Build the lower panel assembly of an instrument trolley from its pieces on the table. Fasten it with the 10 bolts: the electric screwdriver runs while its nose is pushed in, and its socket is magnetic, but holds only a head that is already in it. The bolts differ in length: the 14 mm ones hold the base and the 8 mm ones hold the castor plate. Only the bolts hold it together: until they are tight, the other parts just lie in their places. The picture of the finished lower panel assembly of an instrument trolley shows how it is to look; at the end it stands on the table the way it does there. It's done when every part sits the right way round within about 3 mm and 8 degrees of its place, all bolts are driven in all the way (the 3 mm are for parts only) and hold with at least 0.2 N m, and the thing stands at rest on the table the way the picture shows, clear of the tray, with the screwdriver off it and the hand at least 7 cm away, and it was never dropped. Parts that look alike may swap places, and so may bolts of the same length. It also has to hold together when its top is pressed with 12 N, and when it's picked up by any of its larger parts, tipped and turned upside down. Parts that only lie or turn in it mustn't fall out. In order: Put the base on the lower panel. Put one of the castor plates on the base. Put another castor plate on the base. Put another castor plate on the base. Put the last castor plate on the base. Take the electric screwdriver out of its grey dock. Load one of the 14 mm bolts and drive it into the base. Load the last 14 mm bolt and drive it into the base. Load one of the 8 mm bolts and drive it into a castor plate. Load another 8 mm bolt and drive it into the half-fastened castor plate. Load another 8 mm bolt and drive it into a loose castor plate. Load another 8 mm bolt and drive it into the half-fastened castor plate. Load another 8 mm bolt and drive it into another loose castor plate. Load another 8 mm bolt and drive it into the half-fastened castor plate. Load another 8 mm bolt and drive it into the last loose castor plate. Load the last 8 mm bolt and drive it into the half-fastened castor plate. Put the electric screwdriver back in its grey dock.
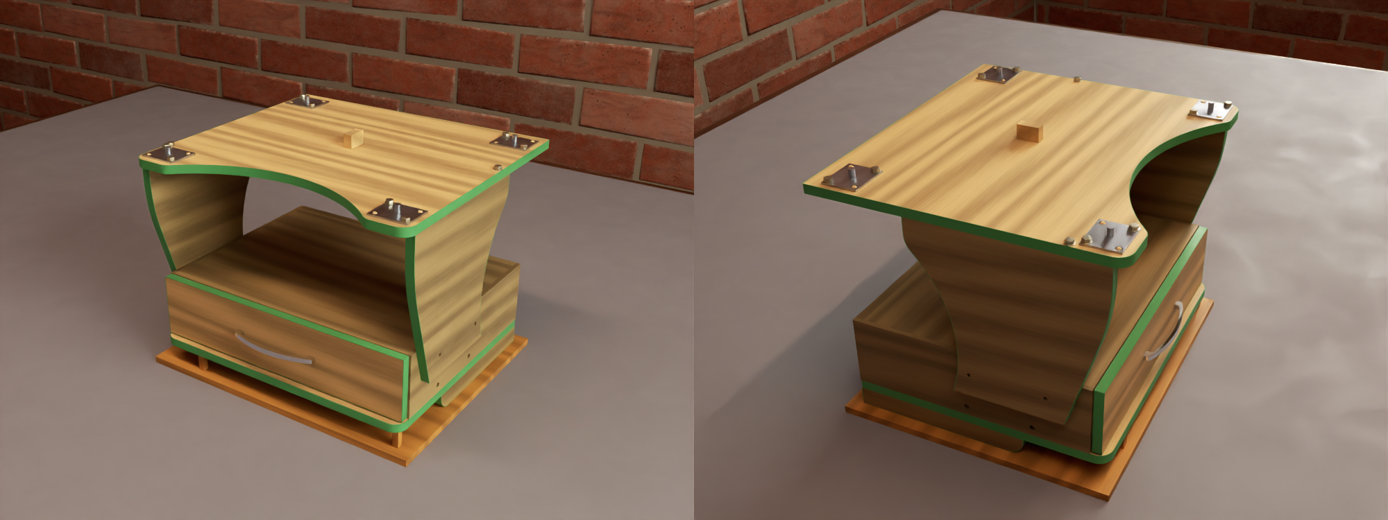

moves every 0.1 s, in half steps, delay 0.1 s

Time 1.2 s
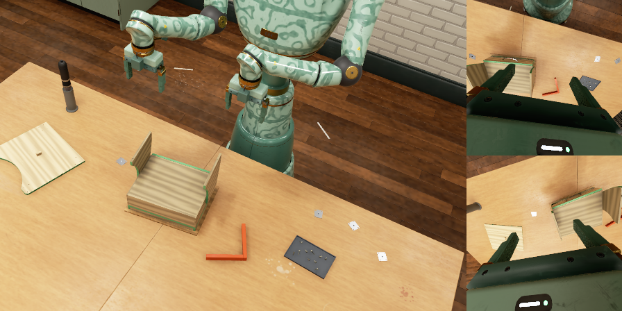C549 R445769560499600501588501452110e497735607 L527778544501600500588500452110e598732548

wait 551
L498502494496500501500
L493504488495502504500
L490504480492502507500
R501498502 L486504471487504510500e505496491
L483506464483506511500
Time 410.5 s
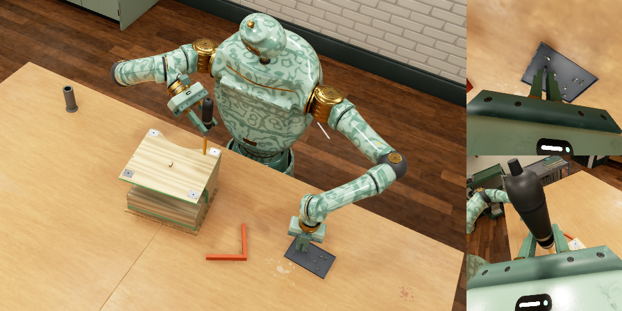C549 R498762509565546440432501427031e425779586 L579855469500600497596500473009e641788504

L501510501
L501510501
L500508500
L500504500
L500502503
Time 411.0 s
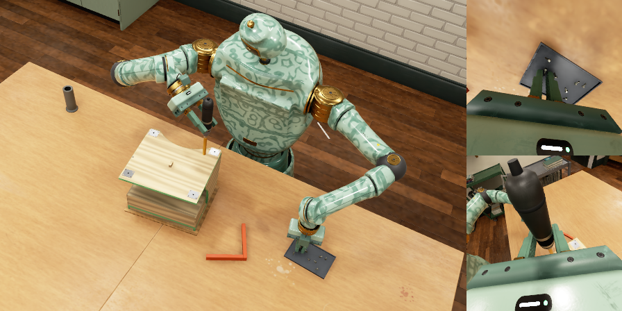C549 R498762509565546440432501427031e425779586 L579858469500600497596500473009e641789504

L500502503
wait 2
L501502501
L501502501500500500497
L501498501
hold
L500498500500500500507
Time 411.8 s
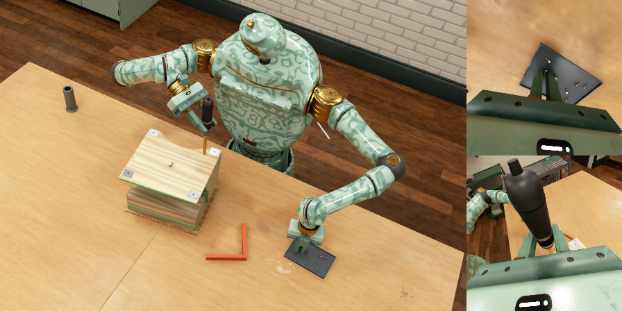C549 R498762509565546440432501427031e425779586 L579859469500600497596500473009e641789504

L499498501500500500497
L500498503500500500497
hold
hold
L500500500
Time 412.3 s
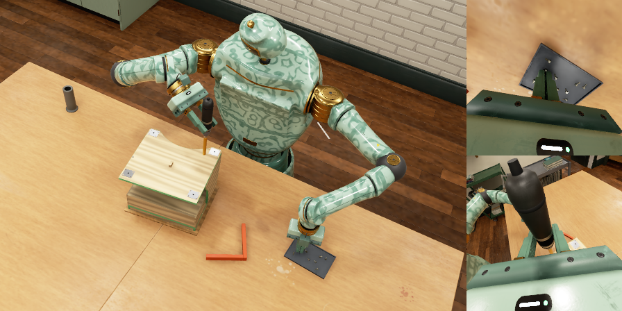C549 R498762509565546440432501427031e425779586 L579859469500600497596500473002e641789504

hold
L500498500500500500507
hold
L501498501500500500507
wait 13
L499500501500500500490
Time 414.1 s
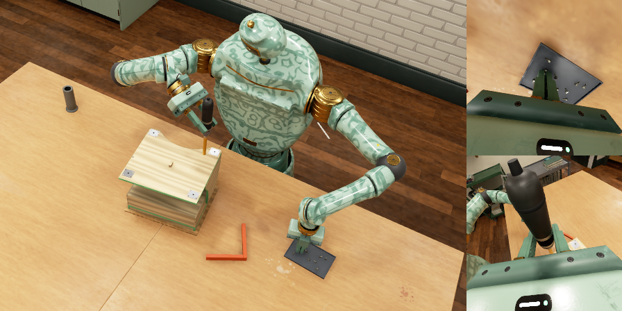C549 R498762509565546440432501427031e425779586 L579859469500600497596499473002e641789504

L499496501
L500490503
L499478501
L497464500
L486456506504496504500
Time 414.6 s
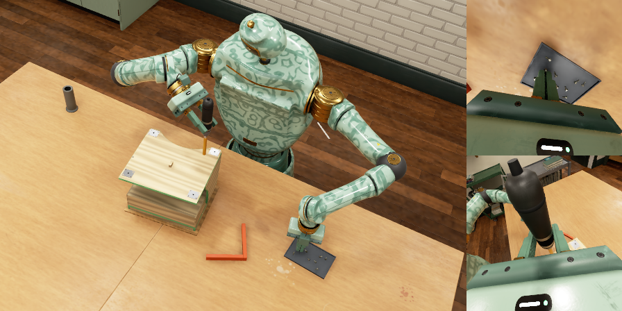C549 R498762509565546440432501427031e425779586 L578856469500600497596500473002e641788504

R503498503500498500500 L470456516513490509500
R503496503500492500500 L446454527523482516500
R503496503500486500500 L427448536534476522500
R501498501500482500500 L414440544541472523500
R503498503500482500500 L409436547544472523500
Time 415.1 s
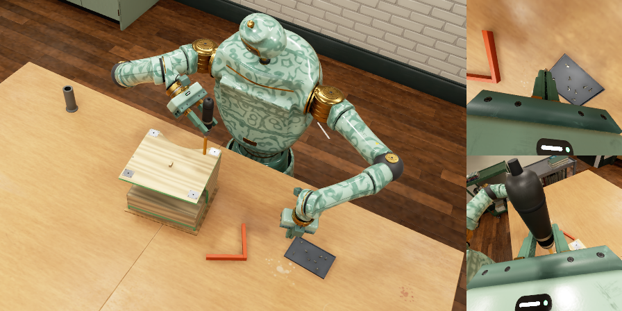C549 R498762509569547445437501422031e425779585 L566843475486598516598516489002e637786502

R503498503500486500500 L407436546545472522500
R500496503499492499500 L407436543546474520500
R500496503499496499500 L409438541549474517500
L409438541550476516500
R500498503 L411438541552476514500
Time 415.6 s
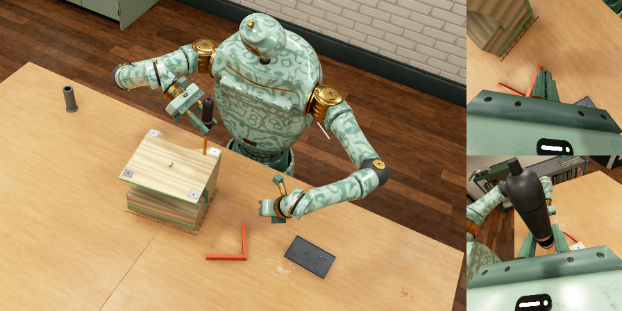C549 R499762509574546452445501417031e426780583 L541827486463580547593529523002e625788496

L411434541553478513500
L413434540554480511500e448520488
L411436538554482511500
L411438536556484510500
L414438536556488507500
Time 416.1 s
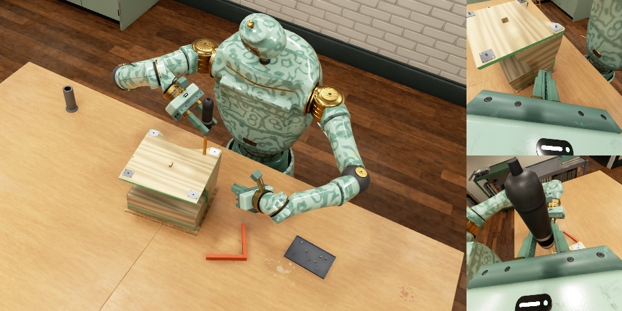C549 R499762509574546452445501417031e426780583 L518810496447546571584520551002e611793493

L421442534551490506500
L429450533541492505500
L446466532529494504500
L462480533514498502500
L472492534
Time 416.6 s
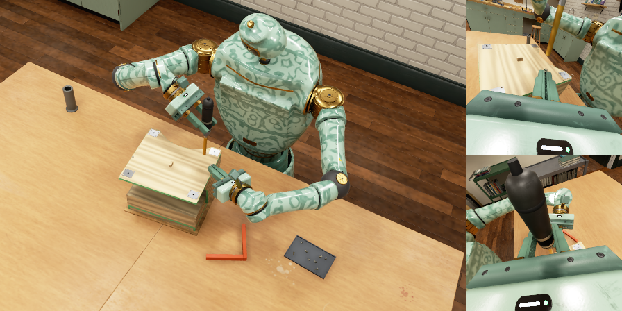C549 R499762509574546452445501417031e426780583 L500798504441517579580502560002e597800493

L478496534
L484498526
L492500517
L498500509
hold
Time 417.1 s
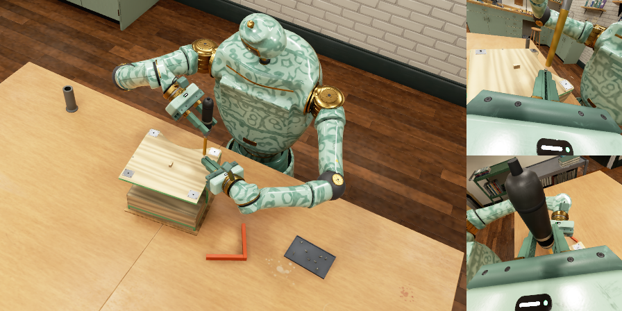C549 R499762509574546452445501417031e426780583 L496797511441516579580502560002e594801493

hold
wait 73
R500498500500508500500
R500500497500518500500
R500502497500524500500
R500504497500524500500
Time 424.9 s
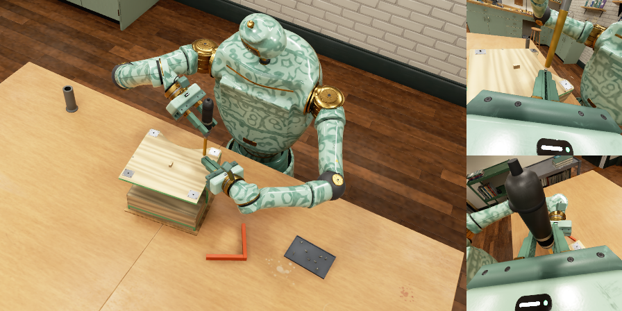C549 R498763508570546445438502422031e426780584 L496797511441516579580502560002e594802493

R498504496500524500500
R497504497499524501500
R499502501499520501500
R499500501500516500500
R499500501500514500500
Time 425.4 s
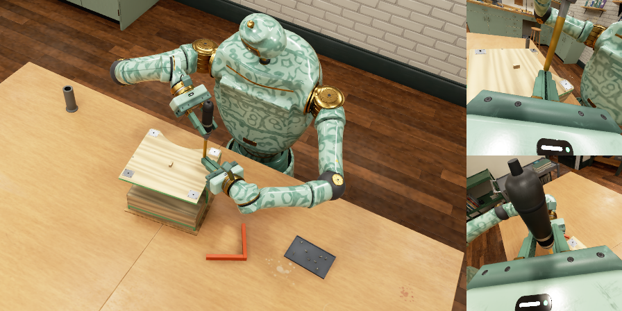C549 R498764507557546432423501436031e424778587 L496797511441516579580502560002e594802493

R500500500500514500500
R499500501500514500500
R499502501500512500500
R499502501500508500500
R500498503500498500500
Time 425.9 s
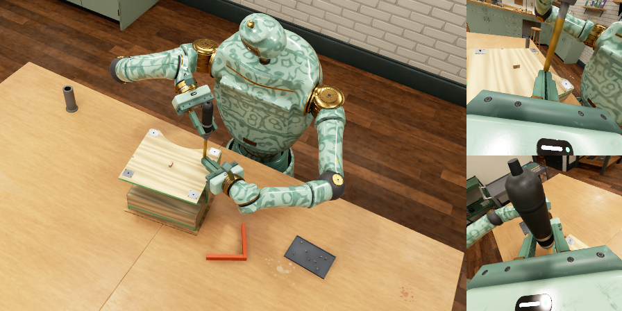C549 R497765507549546426416501446031e424776588 L496798511441516579580502560002e594802493

R501496501
hold
L501498501
hold
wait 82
L501498501500500500514
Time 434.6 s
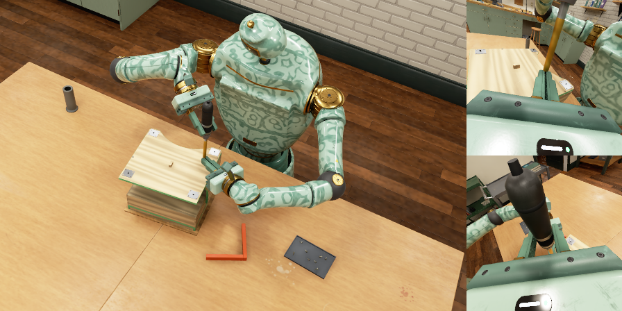C549 R497764507550546427417501444031e424777587 L496797511441516579580502560002e594802493

L501498501500500500508
hold
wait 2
L500500503
hold
L503498500
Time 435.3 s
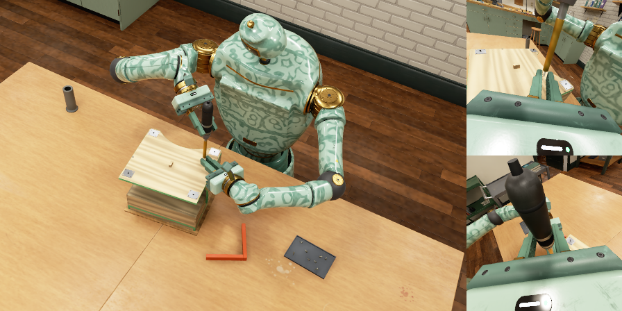C549 R497764507550546427417501444031e424777587 L496797511441516579580502560010e594802493

L507496493
L517492481
L528490469
L538494461501498493500
L543504461502498483500
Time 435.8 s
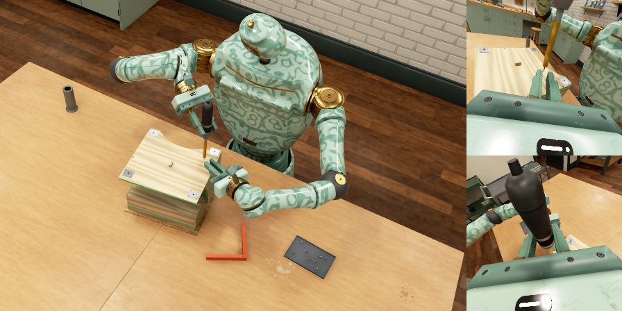C549 R497764507550546427417501444031e424777587 L500796506440516579580501560010e596801493

R503498506 L552520466507494463500
R506500511 L561536471511486440500
R517506523500502500500 L568546475515478424500
R530512538 L574550475516472417500
R539518549497502500500 L578550476514466416500
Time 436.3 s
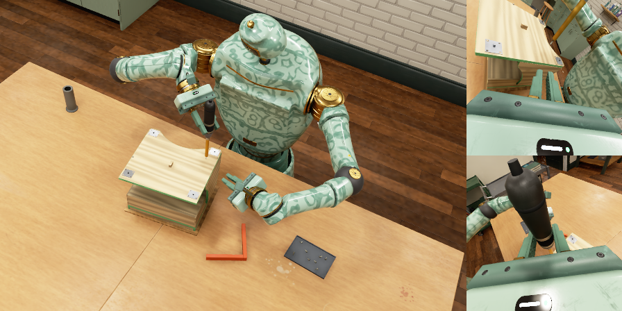C549 R500766510549546426416501445031e424777588 L515804497444537574562460567010e606794492

R542518552497504500500 L581550476511462419500
R535520545 L584552476510456420500
R523524531 L586552473507450423500
R512524516 L583552470505446426500e549466514
R506522508 L582552469502442429500
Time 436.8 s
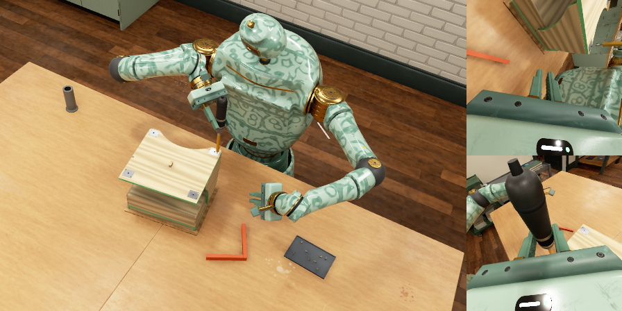C549 R508772520548545424415501447031e423777589 L536818490455568558490431572010e621786495

R503516503 L580552468499438432500
R501508501 L582550469497434435500
L582550469494430441500
R499500501 L585548466490426445500
L585546463487424448500
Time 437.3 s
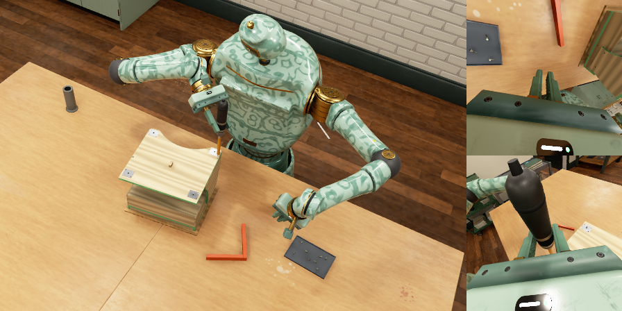C549 R509775521548545425416501447031e422779589 L557832481473590535419459542010e632781500

L585542463483422453500
L580544465481424458500
L576546466480426466500
L560546473480440474500
L539542484485460484500
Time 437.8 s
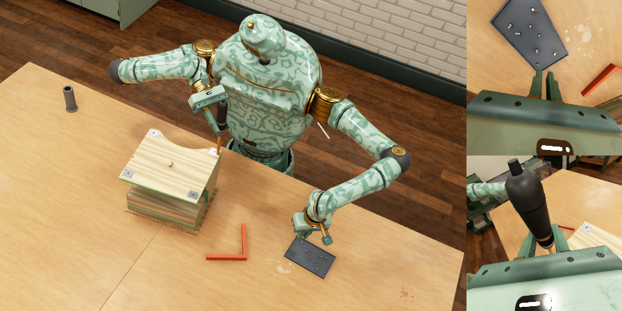C549 R508775521548545425415501447031e422780589 L578845471494599509402495480010e642782505

L521540492491478492500
L510536495e499504499
L503528500
L499516501
hold
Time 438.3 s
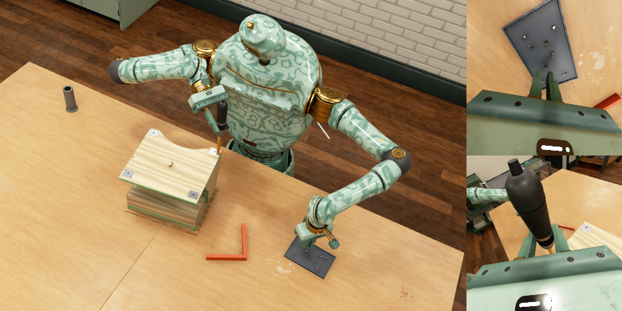C549 R508775521548545425415501447031e422780589 L582854469498600503406499466010e644784506

L499500501500500500500
hold
hold
hold
hold
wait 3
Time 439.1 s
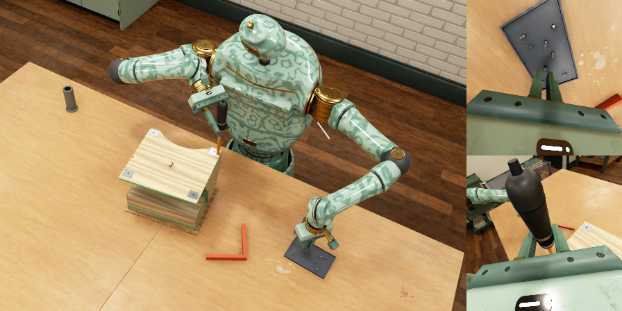C549 R508775521548545425415501447031e422780589 L582855469498600503406499467010e643784506

hold
hold
hold
hold
hold
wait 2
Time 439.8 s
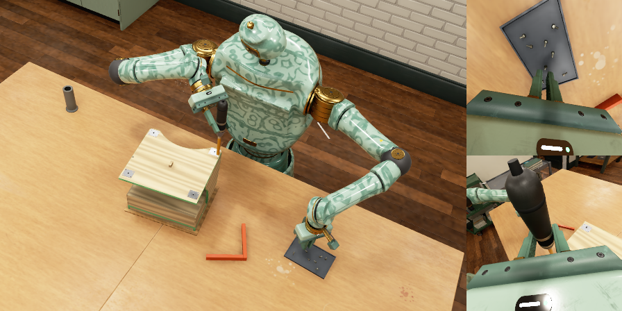C549 R508775521548545425415501447031e422780589 L582855469498600503406499466010e643784506

hold
hold
hold
hold
hold
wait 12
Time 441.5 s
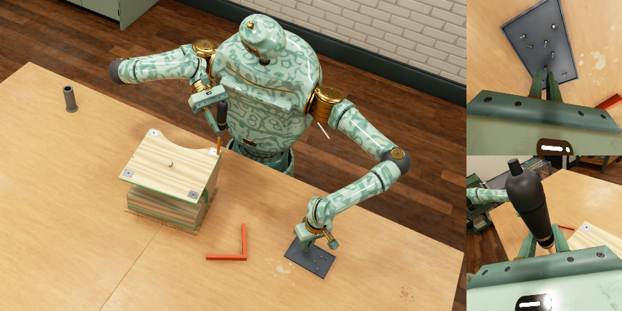C549 R508775521548545425415501447031e422780589 L582855469498600503406499467010e643784506

hold
hold
hold
hold
hold
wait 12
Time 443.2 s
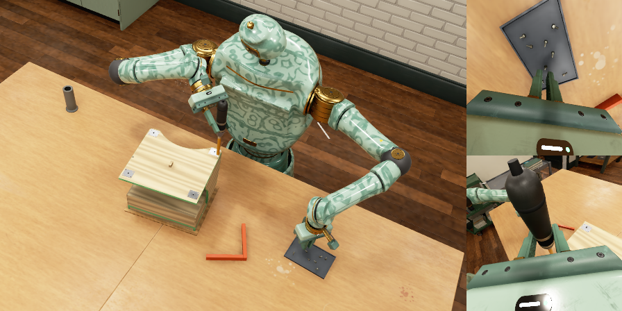C549 R508775521548545425415501447031e422780589 L582855469498600503406499467010e643784506

hold
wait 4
R500502503
R500504503
R500504503
R501502501
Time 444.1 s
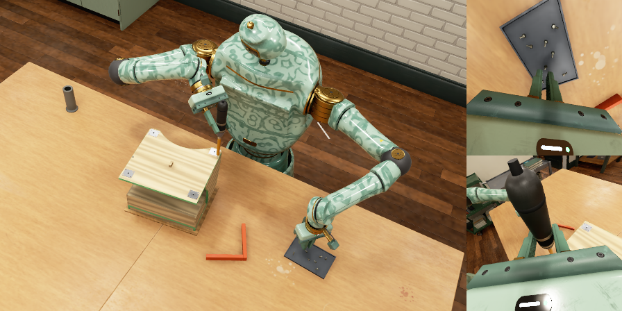C549 R508776521548545425416501447031e422780589 L582855469498600503406499467010e643784506

R501502501
R500502503
R500502503
R499500501
R500500500
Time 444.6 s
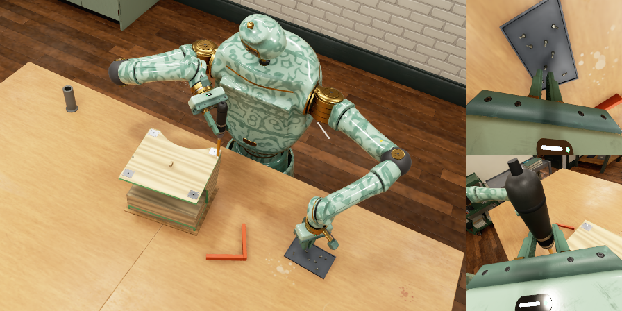C549 R508777521548545425415501447031e422781589 L582855469498600503406499467010e643784506

R500500500
R500500500
R501500501
R501502501
hold
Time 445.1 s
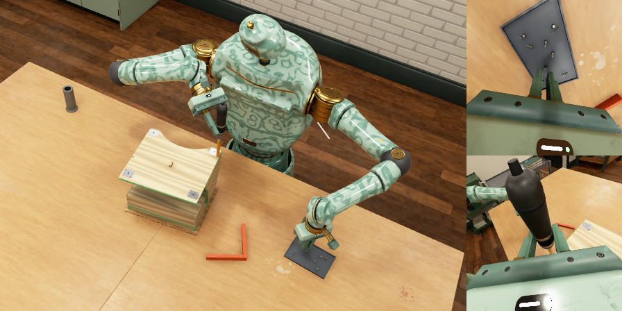C549 R508778520548545425415501447031e422781589 L582855469498600503406499467010e643784506

R500502503
R500502503
R500502500
R501498501
hold
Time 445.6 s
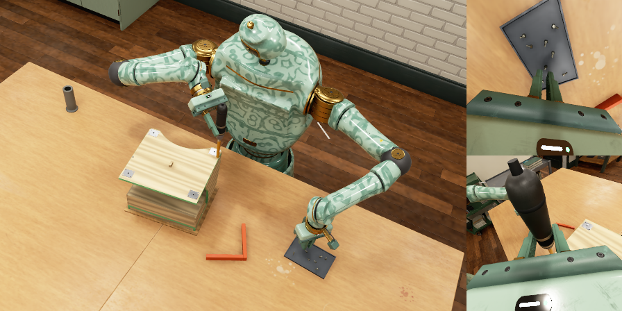C549 R508779521548545425415501447031e422782589 L582855469498600503406499467010e643784506

hold
hold
hold
hold
hold
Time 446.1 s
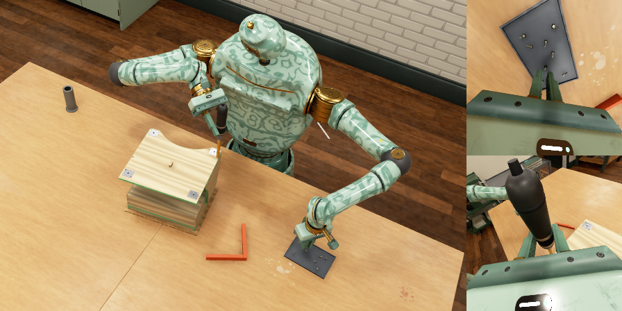C549 R509779521548545425415501447031e422782589 L582855469498600503406499467010e643784506

hold
hold
hold
hold
hold
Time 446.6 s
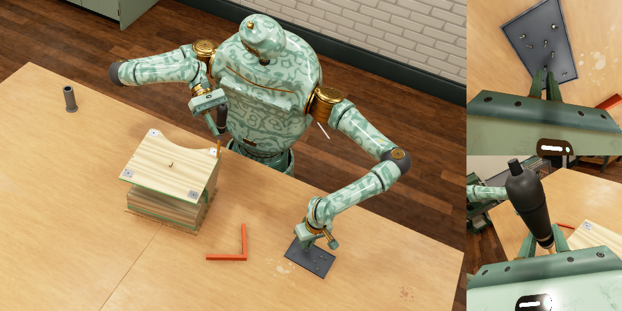C549 R509779521548545425415501447031e422782589 L582855469498600503406499467010e643784506

hold
hold
hold
hold
hold
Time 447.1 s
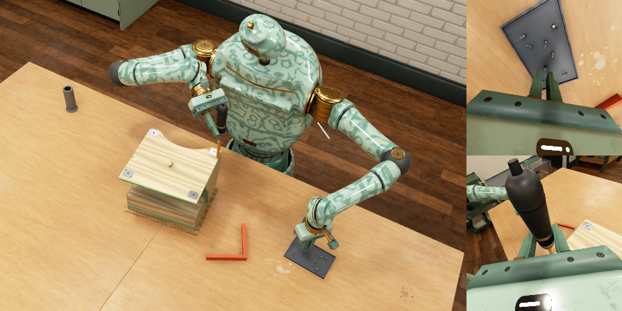C549 R509779521548545425415501447031e422782589 L582855469498600503406499467010e643784506

hold
hold
hold
hold
hold
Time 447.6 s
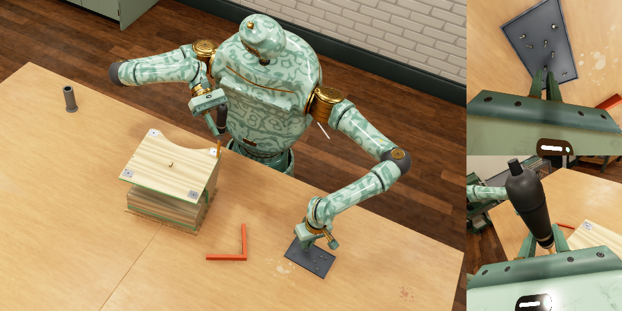C549 R509779521548545425415501447031e422782589 L582855469498600503406499467010e643784506

hold
hold
hold
hold
hold
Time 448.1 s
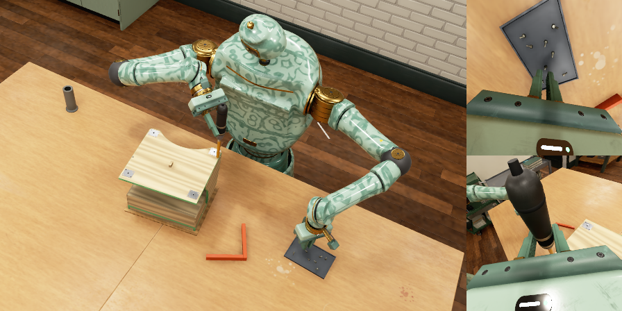C549 R509779521548545425415501447031e422782589 L582855469498600503406499467010e643784506

hold
hold
hold
hold
hold
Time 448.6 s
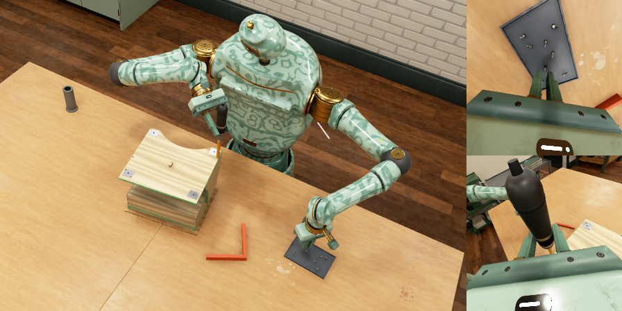C549 R509779521548545425415501447031e422782589 L582855469498600503406499467010e643784506

hold
hold
hold
R499498501
R499502501
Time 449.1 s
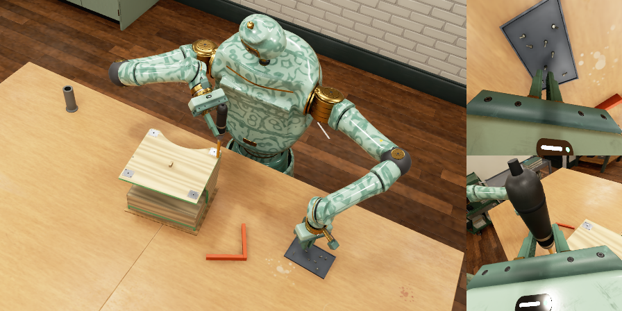C549 R509779521548545425415501447031e422782589 L582855469498600503406499467010e643784506

R500508500
R501510501
R500508500
hold
R500506500
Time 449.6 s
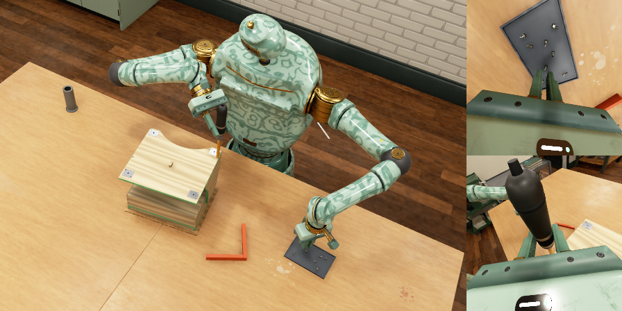C549 R508779521548544424415501447031e422783590 L582855469498600503406499467010e643784506

R500508500
hold
hold
hold
R501508499
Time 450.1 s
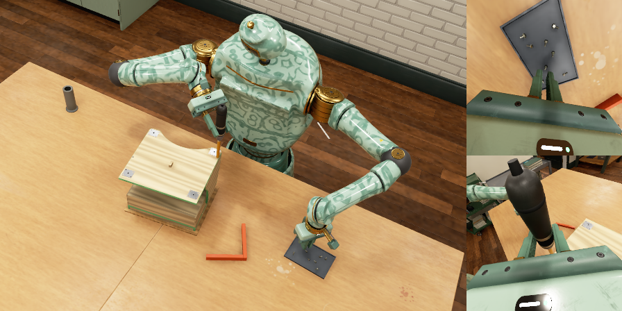C549 R508780521548544424416501447031e422783590 L582855469498600503406499467010e643784506

hold
hold
hold
R500508500
hold
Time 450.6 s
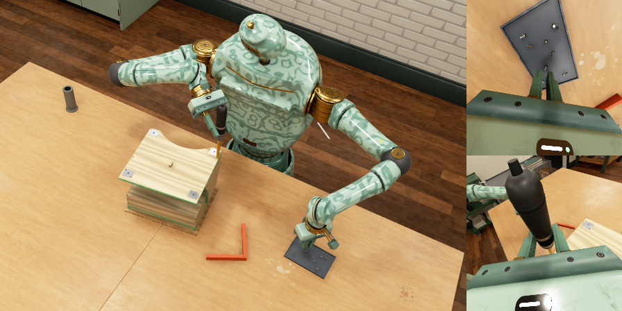C549 R508780521548545425416501447031e422783590 L582855469498600503406499467010e643784506

hold
R501508499
hold
hold
R500508500
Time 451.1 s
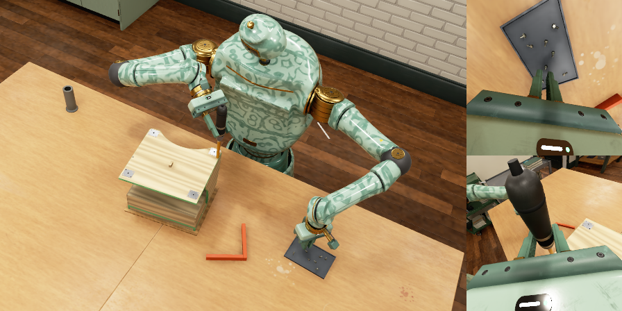C549 R508780521548544424415501447031e422783590 L582855469498600503406499467010e643784506

hold
R500510500
hold
R501508499
hold
